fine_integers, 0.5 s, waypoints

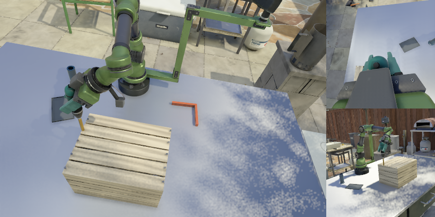R 446 -103 334, 12 -69 -71, -98 -17 0, 39. Camera 820 168 840, -64 1 -77, -13 98 12
44623,-10291,33402,19324,-16222,8001,3897

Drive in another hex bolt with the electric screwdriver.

44784,-10261,35420,19364,-16227,7955,2911
